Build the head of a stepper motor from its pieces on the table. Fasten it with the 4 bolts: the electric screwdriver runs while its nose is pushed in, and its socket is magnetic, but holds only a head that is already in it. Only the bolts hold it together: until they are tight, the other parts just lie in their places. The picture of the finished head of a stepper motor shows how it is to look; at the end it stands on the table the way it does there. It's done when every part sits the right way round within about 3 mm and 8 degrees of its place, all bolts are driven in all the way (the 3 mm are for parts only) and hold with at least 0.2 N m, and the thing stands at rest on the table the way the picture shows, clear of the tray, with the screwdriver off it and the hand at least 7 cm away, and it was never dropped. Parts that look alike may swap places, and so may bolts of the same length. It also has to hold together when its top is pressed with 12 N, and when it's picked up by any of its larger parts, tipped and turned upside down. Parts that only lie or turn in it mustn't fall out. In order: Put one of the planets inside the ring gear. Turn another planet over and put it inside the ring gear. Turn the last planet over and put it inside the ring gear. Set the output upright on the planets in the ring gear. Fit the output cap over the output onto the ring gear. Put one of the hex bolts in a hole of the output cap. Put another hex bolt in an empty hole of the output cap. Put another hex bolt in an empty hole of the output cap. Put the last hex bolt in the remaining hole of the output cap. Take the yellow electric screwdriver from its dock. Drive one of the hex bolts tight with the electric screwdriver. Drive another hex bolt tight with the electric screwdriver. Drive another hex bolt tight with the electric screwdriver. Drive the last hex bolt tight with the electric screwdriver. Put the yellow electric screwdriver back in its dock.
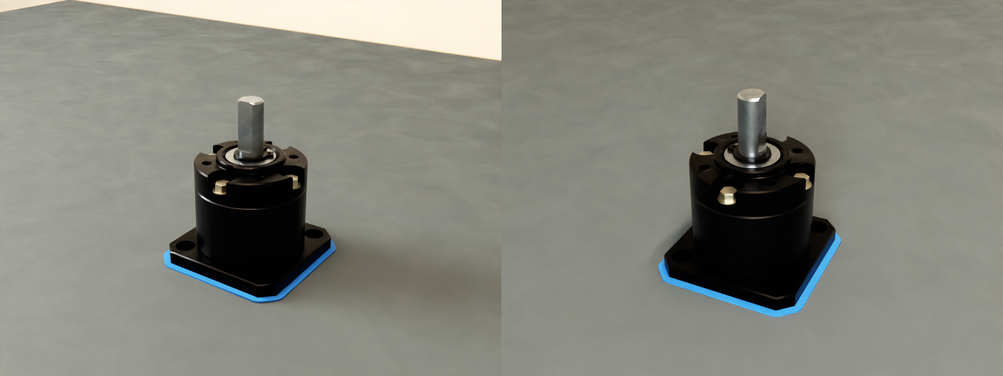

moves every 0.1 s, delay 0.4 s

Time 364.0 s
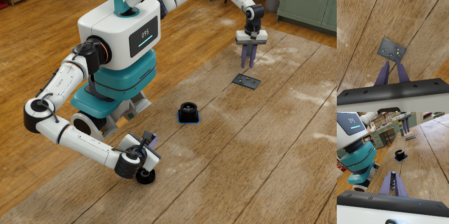C540 R486724485526538589583538460015e404673451 L589731607500600501400500498026e549653669

R511507516501500487500
R508508512500500490500
R505509510500500492500
R502509506501500495500
R500508503501500496500
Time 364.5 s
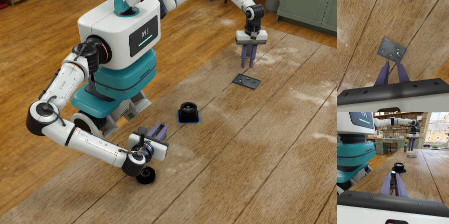C540 R494726498533523591593508464015e406676451 L589731607500600501400500498026e549653669

R500508501
R500507500
R500507500
R500506500e505499499
Le500503501
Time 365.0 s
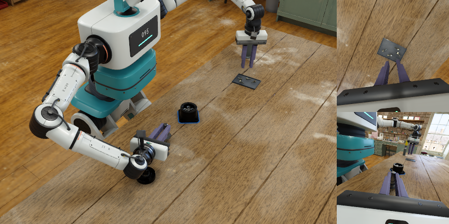C540 R496731501535519592593499464015e408679451 L589731607500600501400500498026e549653669

hold
hold
hold
hold
hold
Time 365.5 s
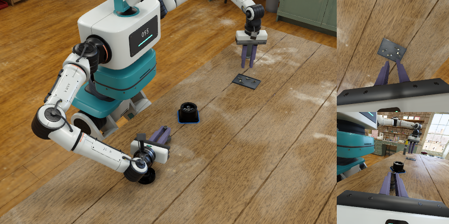C540 R496733501535519592593499464015e410679450 L589731607500600501400500498026e549654669

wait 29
R500500500500500500515
hold
hold
hold
hold
hold
R500500500500500500514
hold
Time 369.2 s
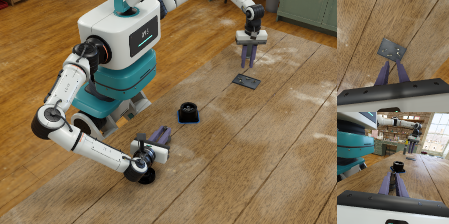C540 R496733501535519592593499464030e410679450 L589731607500600501400500498026e549653669

hold
hold
R500501500498499500500
R500501501493499500500
R500500502488498500500
R500500501481497500500
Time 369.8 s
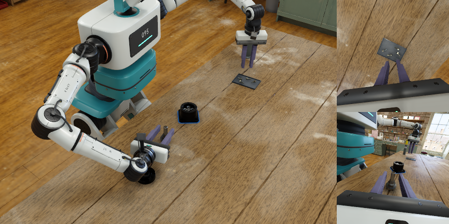C540 R496733501535519592593499464044e410679450 L589731607500600501400500498026e549653669

R500501500475496501500
R500501500470494502500
R500502500467493502500
R500503499467492503500e511484498
R500503498467491504500
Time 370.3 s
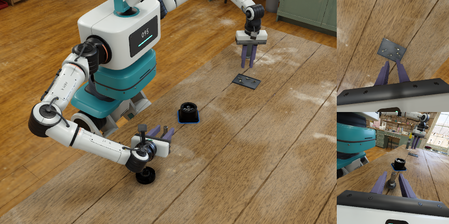C540 R496734502532540586595491469044e405675451 L589731607500600501400500498026e550653669

R500503498468490505500
R500503498470490506500e540478497
R499502497473490506500
R499501497476491506500
R499500498481493505500
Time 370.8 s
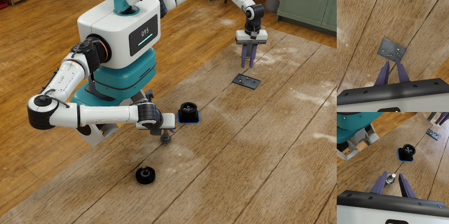C540 R495735501518585550598484492044e414667449 L589731607500600501400500498026e550653669

R499501498485495504500
R500500499490496503500
R500500500494497502500
hold
hold
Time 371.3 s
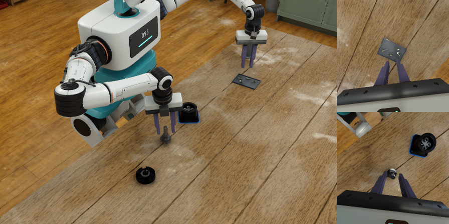C540 R495736499503600509599496513044e435656451 L589731607500600501400500498026e549654669

R500500500500500500500
hold
hold
hold
hold
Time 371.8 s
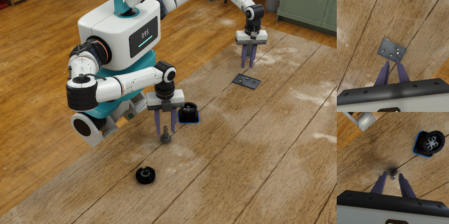C540 R495736499501600501599499517044e439654452 L589731607500600501400500498026e549654669

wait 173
R500500500500500500460
R500500500500500500460
R500500500500500500460
R500500500500500500464
hold
hold
hold
hold
hold
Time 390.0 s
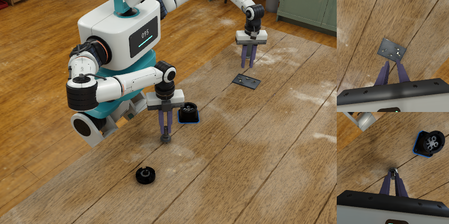C540 R495736499500600501599499517015e439654452 L589731607500600501400500498026e549654669

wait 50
R500499500
R500492500500502500500
R500483501500505500500
R503474504500513500500e502484505
R505470508500522501500
R510470515500529501500
R514472522500534500500
R516478527500536500500e524476517
R517484530500537499500
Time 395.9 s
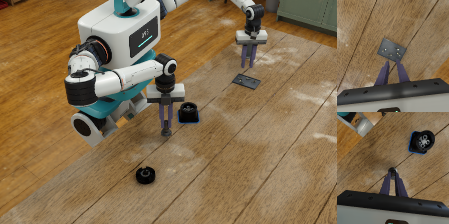C540 R496726501500600501600500497015e439648454 L589731607500600501400500498026e549654669

R518489530500538499500
R519491530500538499500
R519493531500538500500e526480526
R520495532501537500500
R520498530500533499500
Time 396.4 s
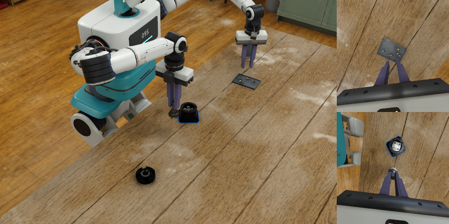C540 R505715516501600500575499434015e453637463 L589731607500600501400500498026e549654669

R518502527500529499500
R513509520500524499500
R509515513500518499500
R505514507501511500500e508500508
R502510502501505500500
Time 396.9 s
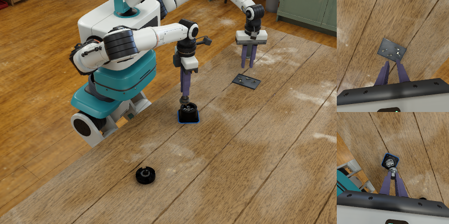C540 R516713533501600500520499402015e467628478 L589731607500600501400500498026e549654669

R501505500
hold
hold
hold
hold
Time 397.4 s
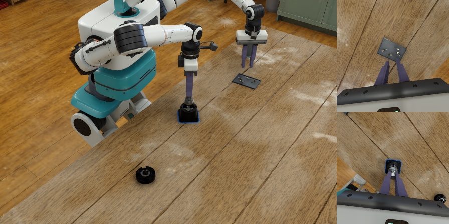C540 R518720536501600500501500400015e472628482 L589731607500600501400500498026e549654669

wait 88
R500501500
R500503500
R499504500
R499504500
R500505500
R500505501
R500505501
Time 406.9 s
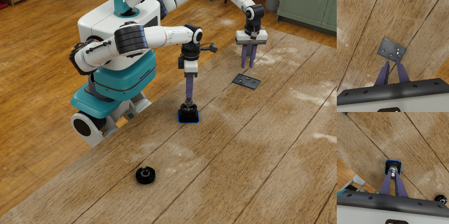C540 R518721536501600500501500400015e472629482 L589731607500600501400500498026e549654669

R500505500
R500504499
R499504500
R499504500
R500505500
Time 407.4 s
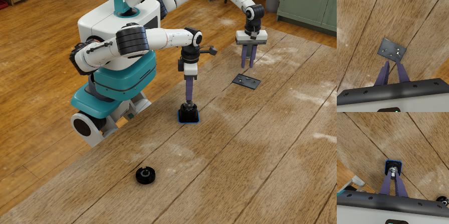C540 R518724536501600500501500400015e473630482 L589731607500600501400500498026e549654669

R500505500
R500504500
R499504500
R499504500
R500503500
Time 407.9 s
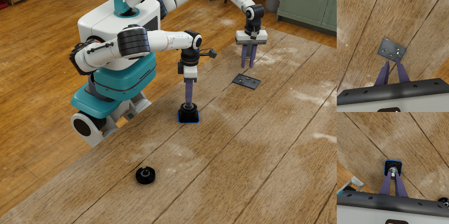C540 R518727536502600500501500400015e474631482 L589731607500600501400500498026e549654669

R500502500
hold
hold
hold
hold
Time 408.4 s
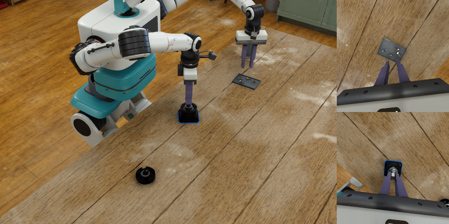C540 R518728536502600500501500400015e474632482 L589731607500600501400500498026e549654669

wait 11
R500502500500500500514
R500502500500500500511
hold
hold
hold
hold
R500498500
R500494501
R500489501500500500507
R500485500
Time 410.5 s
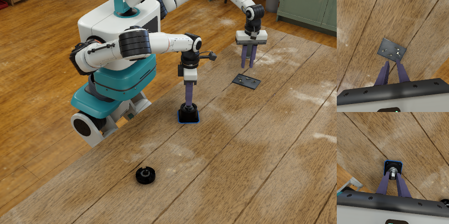C540 R518729536501600500501500400026e475632482 L589731607500600501400500498026e549654669

R501483500500500500526
R501483500
R500485500500500500529
R500488500
R500492500
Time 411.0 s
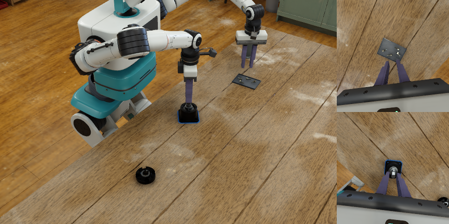C540 R518724536502600500501500400026e473630482 L589731607500600501400500498026e549654669

hold
hold
hold
hold
hold
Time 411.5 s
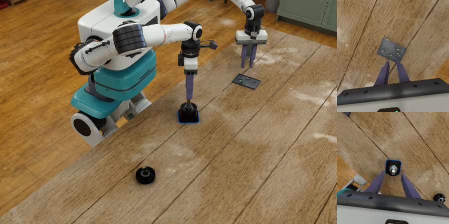C540 R518717536502600500501500400060e471628482 L589731607500600501400500498026e549654669

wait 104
R500499500
R499491498
R497484493500500500504
R491484483
R485489472500500500508e474496482
R482494464
R481498460500500500505
R480501457
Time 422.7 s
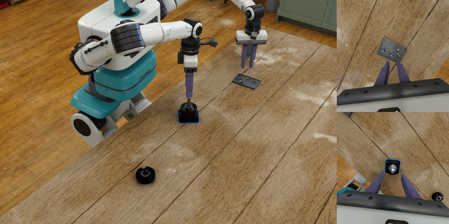C540 R517713534502600500501500400063e466627479 L589731607500600501400500498026e549654669

R479503455499500501506
R478505454
R477507454499500501506e460516480
R477507453
R477506453499500500506
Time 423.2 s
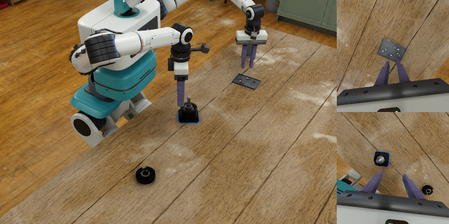C540 R507711513502600500501500400080e447631464 L589731607500600501400500498026e549654669

R478507454
R479508455500500501505e465520492
R480508458
R482508460
R484511463
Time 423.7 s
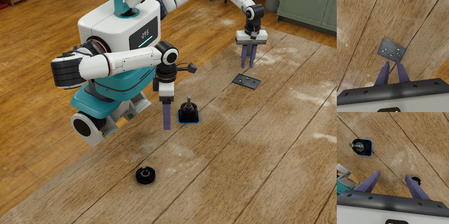C540 R494714487502600500501500400091e424643454 L589731607500600501400500498026e549654669

R485514466e481523497
R486516471
R488518476
R491519481
R493520486
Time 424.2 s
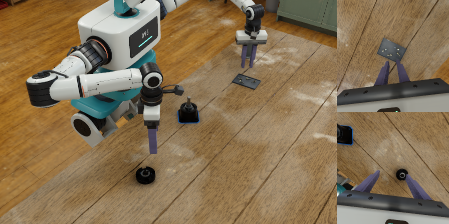C540 R484720465502600501501501400096e409655452 L589731607500600501400500498026e549654669

R496520491
R497520496
R499516499
R500512500
R501506500
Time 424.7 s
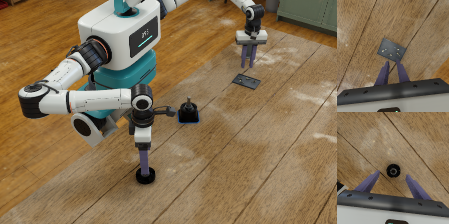C540 R479730454501600500501500400096e404662452 L589731607500600501400500498026e549654669

hold
hold
hold
hold
hold
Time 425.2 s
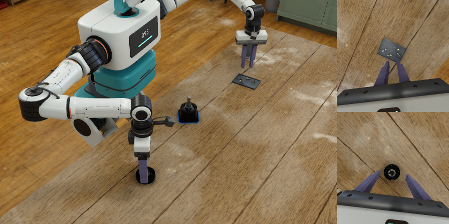C540 R478737454501600500501500400096e404663452 L589731607500600501400500498026e549654669

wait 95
R500500500500501500503
R500501501500504500500
R500503502500509500493
R500504502500516500500
R500505502500522500487
R500506501499524500500
R500506501499524500500
